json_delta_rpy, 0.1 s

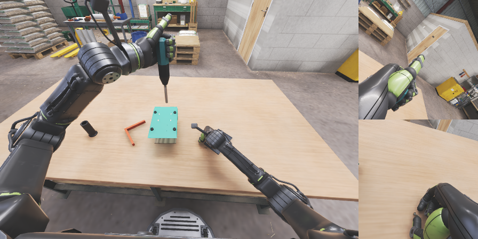R 529 -109 756, 15 31 -94, 90 -43 0, 4, tips 18 33 106, 18 61 108, 7 43 75, -10 40 66, -22 39 59. L 501 3 1255, 17 -98 -6, -99 -17 1, 0, tips 65 -96 79, 22 -36 71, 5 -35 72, -11 -34 72, -29 -48 79. Base. Head 2 47. Camera 103 3 1368, 68 2 -73, 3 -100 0

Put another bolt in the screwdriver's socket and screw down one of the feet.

{"right": {"position": {"x": -0.2, "y": -0.6, "z": -0.9}}, "left": {"position": {"x": -0.4, "y": 0.0, "z": 0.1}}}
